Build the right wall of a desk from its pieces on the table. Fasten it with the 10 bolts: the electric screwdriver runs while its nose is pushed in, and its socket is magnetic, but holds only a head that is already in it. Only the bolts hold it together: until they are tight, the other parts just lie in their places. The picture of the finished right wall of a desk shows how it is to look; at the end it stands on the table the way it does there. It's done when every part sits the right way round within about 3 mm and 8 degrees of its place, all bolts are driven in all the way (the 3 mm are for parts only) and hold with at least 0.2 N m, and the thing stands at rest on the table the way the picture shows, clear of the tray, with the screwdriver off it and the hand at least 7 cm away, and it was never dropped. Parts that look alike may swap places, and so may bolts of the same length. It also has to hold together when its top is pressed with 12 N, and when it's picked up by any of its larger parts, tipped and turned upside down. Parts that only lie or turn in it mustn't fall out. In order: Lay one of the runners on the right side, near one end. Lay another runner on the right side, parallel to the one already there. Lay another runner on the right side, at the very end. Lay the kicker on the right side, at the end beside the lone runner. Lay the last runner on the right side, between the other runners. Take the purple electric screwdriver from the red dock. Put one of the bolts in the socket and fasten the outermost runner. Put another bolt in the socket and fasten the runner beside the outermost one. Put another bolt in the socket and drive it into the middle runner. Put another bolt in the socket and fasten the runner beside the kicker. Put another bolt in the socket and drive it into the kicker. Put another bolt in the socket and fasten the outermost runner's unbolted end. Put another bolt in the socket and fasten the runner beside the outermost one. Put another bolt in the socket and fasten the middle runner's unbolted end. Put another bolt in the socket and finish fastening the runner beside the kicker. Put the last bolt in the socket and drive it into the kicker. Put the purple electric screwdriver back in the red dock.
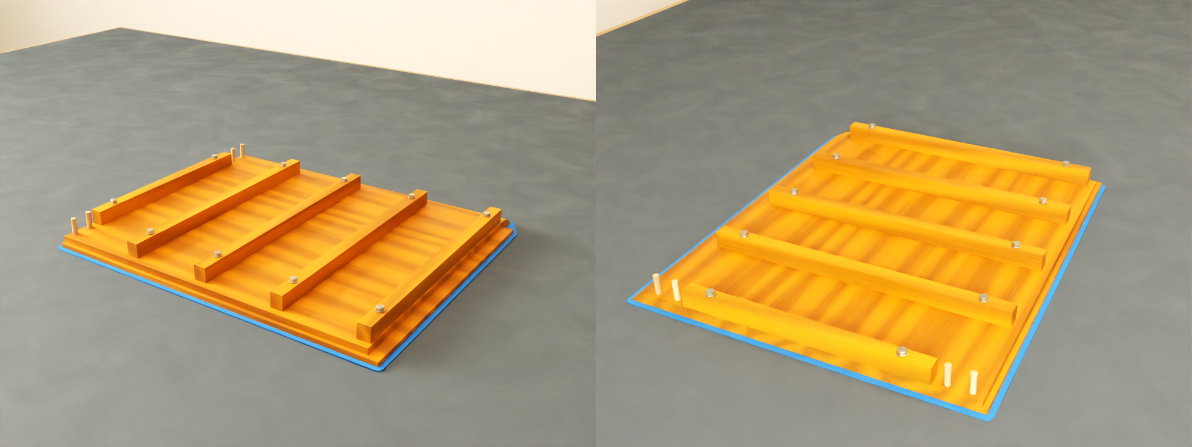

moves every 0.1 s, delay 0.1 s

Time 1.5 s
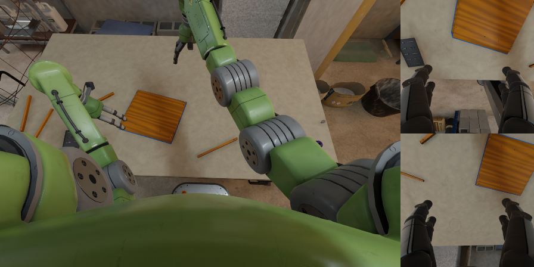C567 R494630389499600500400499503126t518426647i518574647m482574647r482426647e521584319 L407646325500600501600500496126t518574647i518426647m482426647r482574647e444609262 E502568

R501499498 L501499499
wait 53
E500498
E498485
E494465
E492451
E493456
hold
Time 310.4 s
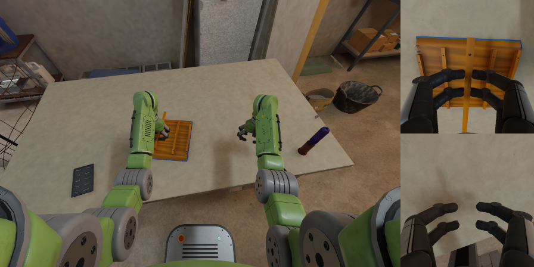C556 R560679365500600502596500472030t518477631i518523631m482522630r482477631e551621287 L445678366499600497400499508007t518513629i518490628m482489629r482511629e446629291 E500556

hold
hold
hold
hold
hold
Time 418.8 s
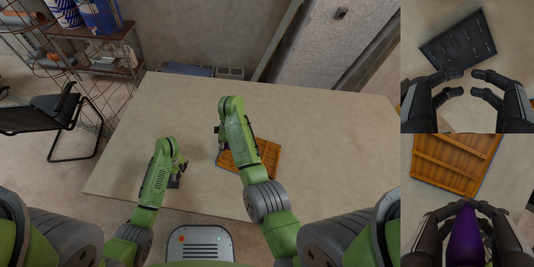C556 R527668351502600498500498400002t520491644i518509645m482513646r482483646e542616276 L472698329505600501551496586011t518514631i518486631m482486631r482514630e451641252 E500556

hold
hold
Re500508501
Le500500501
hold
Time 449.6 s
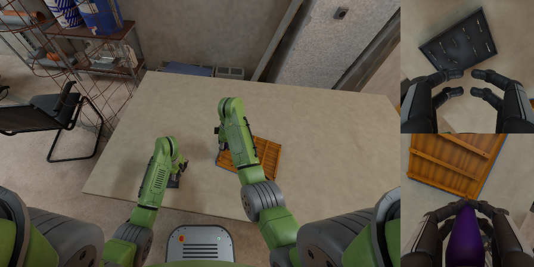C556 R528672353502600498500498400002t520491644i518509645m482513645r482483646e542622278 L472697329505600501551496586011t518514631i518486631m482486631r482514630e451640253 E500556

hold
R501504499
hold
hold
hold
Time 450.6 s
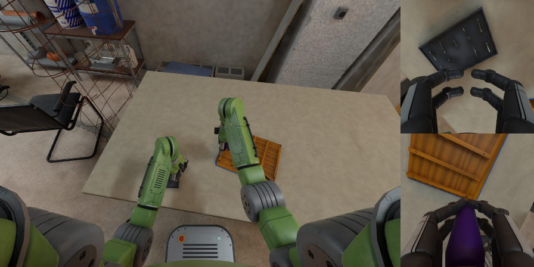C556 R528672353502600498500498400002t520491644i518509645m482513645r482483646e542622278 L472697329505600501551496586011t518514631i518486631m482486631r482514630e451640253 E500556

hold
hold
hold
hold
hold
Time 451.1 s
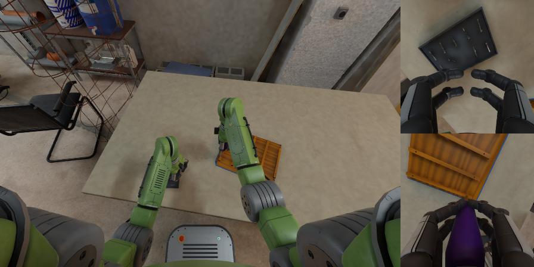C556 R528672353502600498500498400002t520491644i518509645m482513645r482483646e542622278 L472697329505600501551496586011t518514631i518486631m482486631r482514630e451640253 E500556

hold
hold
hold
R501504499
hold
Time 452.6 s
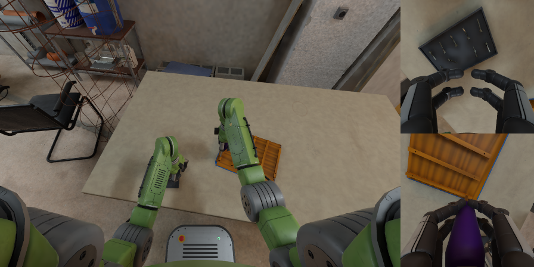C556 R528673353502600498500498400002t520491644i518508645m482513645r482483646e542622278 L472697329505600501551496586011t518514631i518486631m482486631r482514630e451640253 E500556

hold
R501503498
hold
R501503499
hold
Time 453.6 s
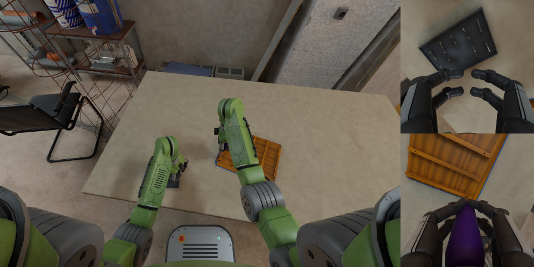C556 R528673353502600498500498400002t520491644i518508645m482513645r482483646e542623278 L472697329505600501551496586011t518514631i518486631m482486631r482514630e451640253 E500556

hold
hold
hold
hold
hold
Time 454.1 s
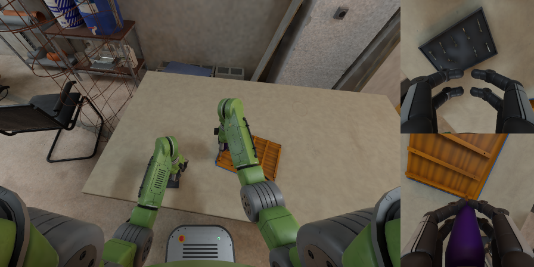C556 R528673353502600498500498400002t520491644i518508645m482513645r482483646e542623278 L472697329505600501551496586011t518514631i518486631m482486631r482514630e451640253 E500556

R501504499
hold
hold
hold
hold
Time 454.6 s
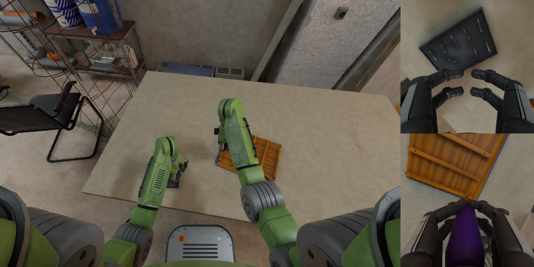C556 R528673353502600498500498400002t520491644i518508645m482513645r482483646e542623278 L472697329505600501551496586011t518514631i518486631m482486631r482514630e451640253 E500556

hold
hold
Re500519501
Le500500501
Re500510500
hold
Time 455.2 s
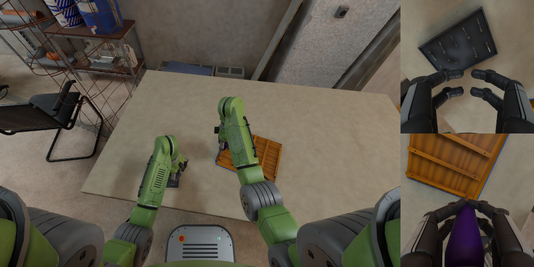C556 R528671353502600498500498400002t520491644i518508645m482513645r482483646e542625279 L472696329505600501551496586011t518514631i518486631m482486631r482514630e451640253 E500556

R501504498
hold
hold
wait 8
R500502499
R500498499
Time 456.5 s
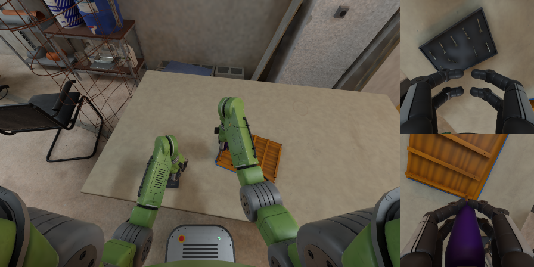C556 R528672353502600498500498400002t520491644i518508645m482513645r482483646e542625279 L472696329505600501551496586011t518514631i518486631m482486631r482514630e451640253 E500556

R501493498
R501488498
R501484499
R500485499
R500494498
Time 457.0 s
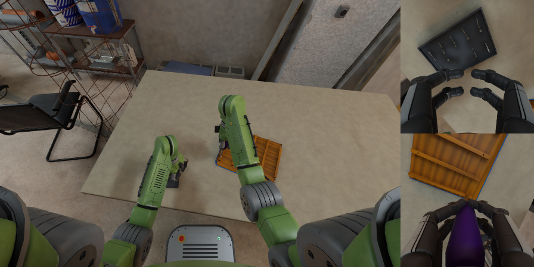C556 R528668352502600498500498400002t520491644i518508645m482513645r482483646e542623277 L472696328505600501551497586011t518514631i518486631m482486631r482514630e451640252 E500556

hold
hold
hold
hold
hold
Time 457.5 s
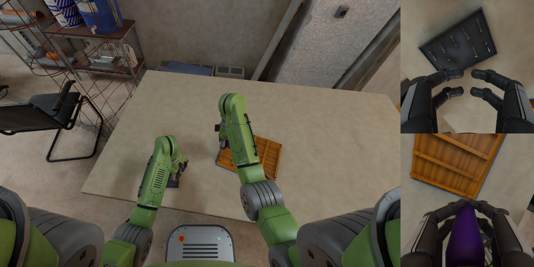C556 R528667352502600498500498400002t520491644i518508645m482513645r482483646e542623278 L472696329505600501551496586011t518514631i518486631m482486631r482514630e451640252 E500556

hold
hold
hold
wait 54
R500496499 L500502499499500500500
R500489499 L499511497496499500500
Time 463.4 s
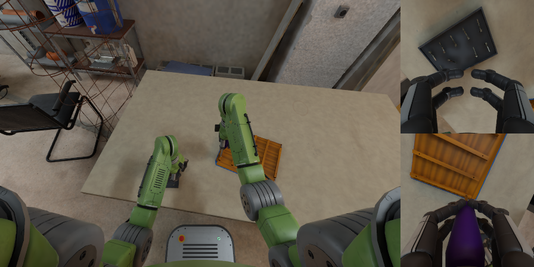C556 R528667352502600498500498400002t520491644i518508645m482513645r482483646e542623278 L472696329505600501551496586011t518514631i518486631m482486631r482514630e451640252 E500556

R499485500 L499516495495498499500
R500489500 L499512496497498499500
L500504498
L500499499500500500500
hold
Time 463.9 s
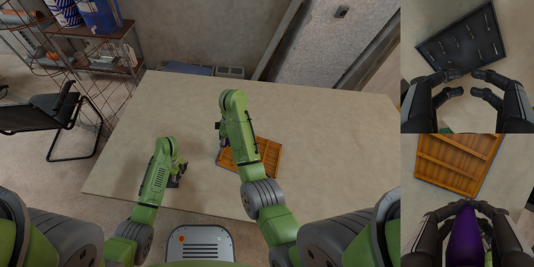C556 R528663352502600498500498400001t520491644i518508645m482513645r482483646e541621279 L472701327506600496549501587011t518514631i518486631m482486631r482514630e451640254 E500556

hold
hold
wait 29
L501492499
L501482500
L500471501500499501500
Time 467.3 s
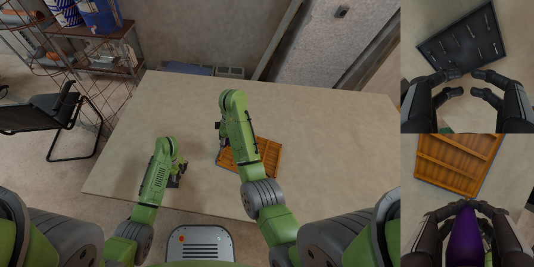C556 R528663353502600498500498400001t520491644i518508645m482513645r482483646e541621279 L472700327506600496549501587011t518514631i518486631m482486631r482514630e451640254 E500556

L498462501501498502500
L496458499502498504500
L493458497502497505500
L493464496502496505500
L494472497501497504500
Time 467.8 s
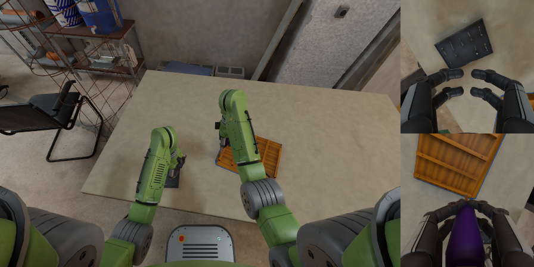C556 R528663353502600498500498400001t520491644i518508645m482513645r482483646e541621279 L470681328502600499547500589011t518514631i518486631m482486631r482514630e451636254 E500556

L496483498500498503500
hold
hold
hold
L500499499
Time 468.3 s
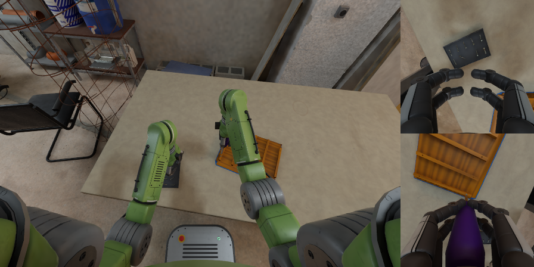C556 R528663353502600498500498400001t520491644i518508645m482513645r482483646e541621279 L468673327498600500543501590011t518514631i518486631m482486631r482514630e451633255 E500556

hold
hold
hold
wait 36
L500502499501499500500
L501510498501495499500
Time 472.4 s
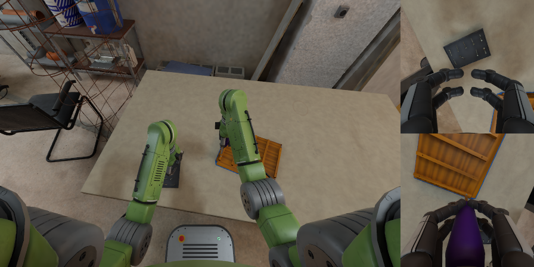C556 R528663353502600498500498400001t520491644i518508645m482513645r482483646e541621279 L468673327498600500543501590011t518514631i518486631m482486631r482514630e452632255 E500556

L501519496500491498500
L501525496500488498500
L501527496500487498500
L501527497500486498500
L501526498500486498500
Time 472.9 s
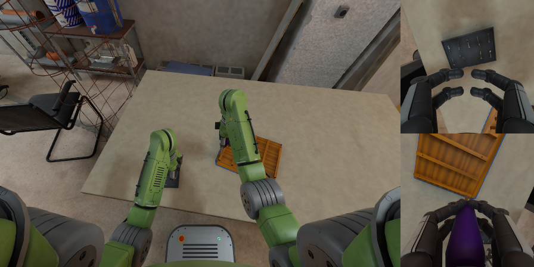C556 R528663353502600498500498400001t520491644i518508645m482513645r482483646e541621279 L469685326501600500526500597011t518514631i518486631m482486631r482514630e451638252 E500556

L501527497500487499500
L500526496500487499500
L501525496500488498500
L501521496501490498500
L500513497501494499500
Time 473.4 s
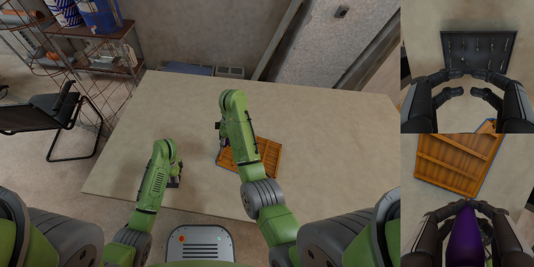C556 R528663353502600498500498400001t520491644i518508645m482513645r482483646e541621279 L469699325503600499503501600011t518514631i518486631m482486631r482514630e450641250 E500556

hold
hold
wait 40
L500500499
L499502499
L499503498
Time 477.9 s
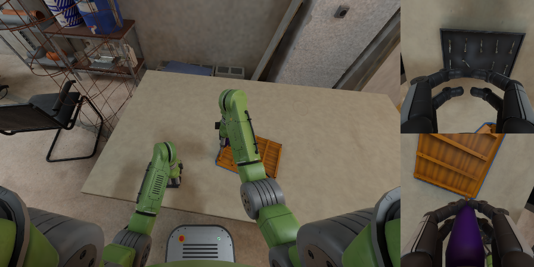C556 R528663353502600498500498400001t520491644i518508645m482513645r482483646e541621279 L469701325504600500500500600011t518514631i518486631m482486631r482514630e450642248 E500556

L498504498500499500500
L498506499
L498508500
L499509499
L500509499
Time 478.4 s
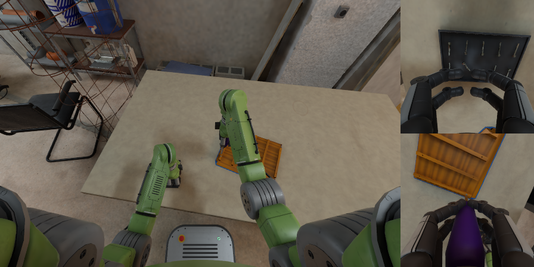C556 R528663353502600498500498400001t520491644i518508645m482513645r482483646e541621279 L468704324504600500499500600011t518514631i518486631m482486631r482514630e450643248 E500556

L500507499
L500505499
L500504498
L500503499
hold
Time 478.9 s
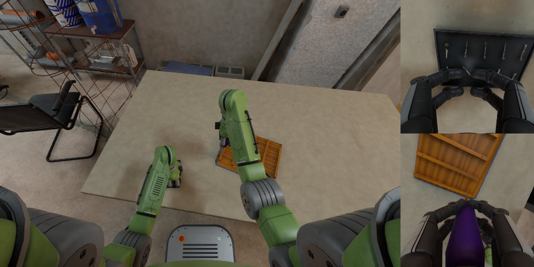C556 R528663353502600498500498400001t520491644i518508645m482513645r482483646e541621279 L468708324504600500499500600011t518514631i518486631m482487630r482513630e450643248 E500556

Lt500498500i500502500m500501501r500499501
Lt500494500i500505500m500504501r500496501
hold
Lt500495500i500505500m500504501r500496501
Lt500496500i500505500m500504501r500496501
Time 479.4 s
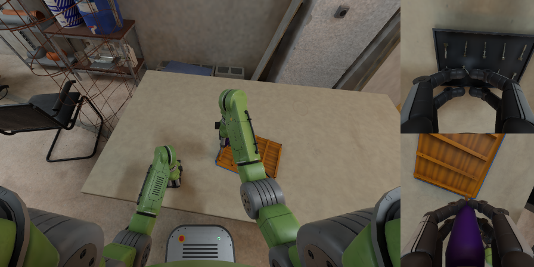C556 R528663353502600498500498400001t520491644i518508645m482513645r482483646e541621279 L468708325504600500499500600003t518509631i518490631m482490630r482510630e450643248 E500556

Lt500496500i500505500m500504501r500496501
Lt500499500i500502500m500502501r500498501
Lt500499498i500504497m500502498r500498498
Lt500498497i500506496m500504497r500496497
hold
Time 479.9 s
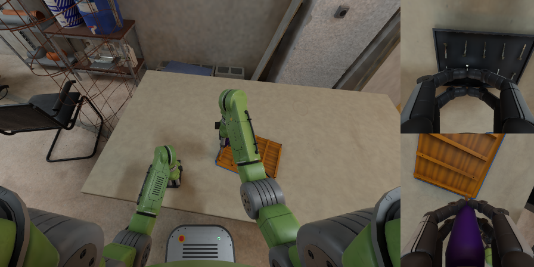C556 R528663353502600498500498400001t520491644i518508645m482513645r482483646e541621279 L468708325504600500499500600000t518506631i518493631m482493630r482507630e450643248 E500556

Lt500496498m500504498r500496498
hold
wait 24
L499499498
L499497499i500506497
L500491499500502500500
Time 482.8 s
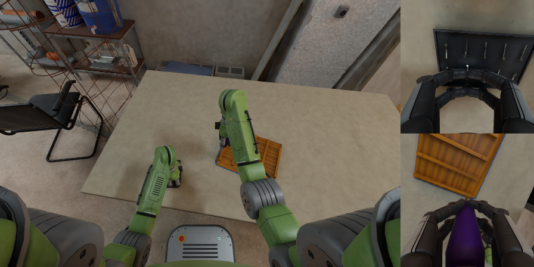C556 R528663353502600498500498400001t520491644i518508645m482513645r482483646e541621279 L468708324504600500499500600000t518506631i518493631m482494629r482506629e450643248 E500556

L500486499500505500500
L500481498500509500500
L501478498500514500500
L502476498500517500500
L502475498499518500500
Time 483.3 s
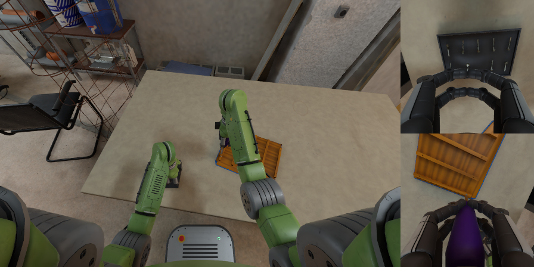C556 R528663353502600498500498400001t520491644i518508645m482513645r482483646e541621279 L468699324504600499515500599000t518506631i518493631m482494629r482506629e450642248 E500556

L503475498499518500500
L503477499500517500500
L502480500500517500500
L502483501500518500500
L503488502499518500500
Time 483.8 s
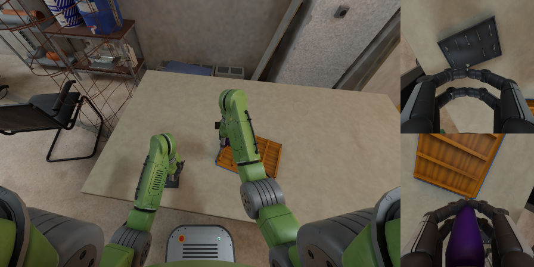C556 R528663353502600498500498400001t520491644i518508645m482513645r482483646e541621279 L470687324503600498545500589000t518506631i518493631m482494629r482506629e450639250 E500556

L503492503499518500500
L503496504500518500500
L503499504500518500500
L504500504500517500500
L504499504500517500500
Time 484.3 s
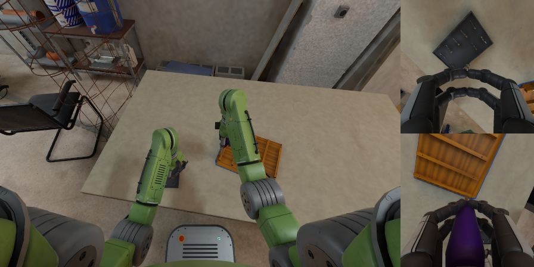C556 R528663353502600498500498400001t520491644i518508645m482513645r482483646e541621279 L472685327502600496572501570000t518506631i518493631m482494629r482506629e451637254 E500556

L503499505501517500500
L504499506502517501500
L505500507504513502500
L506501508506508503500
L506503508510503505500
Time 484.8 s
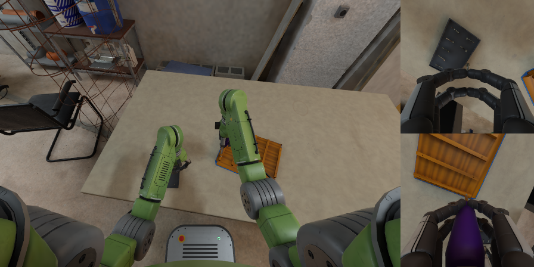C556 R528663353502600498500498400001t520491644i518508645m482513645r482483646e541621279 L474685330499600499588501548000t518506631i518493631m482494629r482506629e452636257 E500556

L507504509513501507500
L508504508515500508500
L509504509516500508500
L508504509516500508500
L506504509516500508500
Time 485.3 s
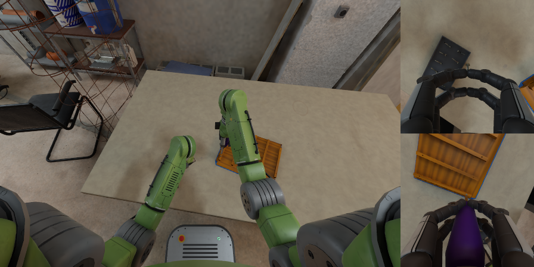C556 R528663353502600498500498400001t520491644i518508645m482513645r482483646e541621279 L478687336486596523589501546000t518506631i518493631m482494629r482506629e453638253 E500556

L506503508516500508500
R498498499 L506503508516500508500
R492494499500501500500 L506503509516500508500
R485491499500502500500 L505504509516500508500
R478488499499503500500 L504504509516500508500
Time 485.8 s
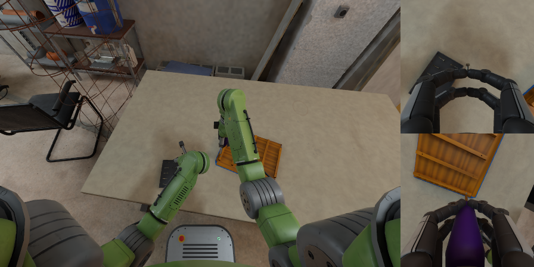C556 R526662353502600498499498400001t520491644i518508645m482513645r482483646e541620279 L480689342473583549588501547000t518506631i518493631m482494629r482506629e451641249 E500556

R473486499499504500500e489487508 L504504509516501508500
R471484501499504499500 L503504508516501508500
R472485501499504499500e488481509 L503504507516500508500
R471485502499504500500e487479509 L503503506516500508500
R470485501499504500500 L503502506516500508500e503505502
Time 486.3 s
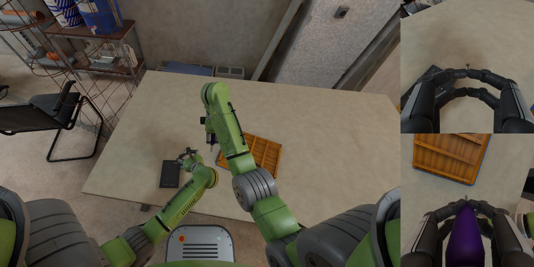C556 R512657353503600495492496400001t520491644i518508645m482513645r482483646e535615283 L482691348462561569588501547000t518506631i518493631m482494629r482506629e452643249 E500556

R469485500499504500500e485483511 L501503505515500508500
R468484500499504500500 L501503506515500508500
R469482501500504500500e484480510 L501502505516501508500
R471485500499504500500 L500503503516501508500
R473488499499503500500e486484508 L499502502515500508500
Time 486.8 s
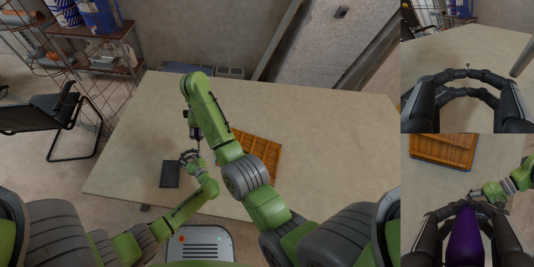C556 R496649354504600493484494401001t520491644i518508645m482513645r482483646e528605289 L483691351456534583588501547000t518506631i518493631m482494629r482506629e455644251 E500556

R475495499500502500500 L499501503514500508500
R478500499 L499501503512500507500
R482504499 L499500501509500505500
R488507498 L500500500506500503500
R494508498
